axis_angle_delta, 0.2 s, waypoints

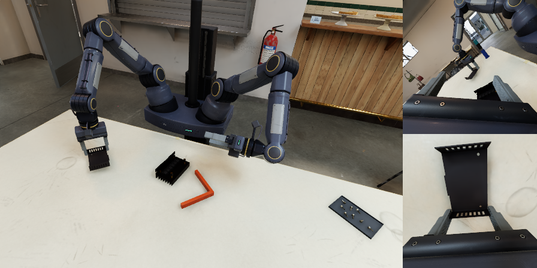R 504 -236 795, 0 0 -100, 72 -69 0, 74. L 432 243 950, 0 -100 0, -71 0 -71, 98. Base. Camera 1065 396 1420, -78 -24 -57, -33 94 6

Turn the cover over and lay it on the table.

right position: 0.1 0.1 3.0; rotation: 0.82 -0.34 -0.47 0.2; gripper: 6.4
left position: 0.0 0.0 0.0
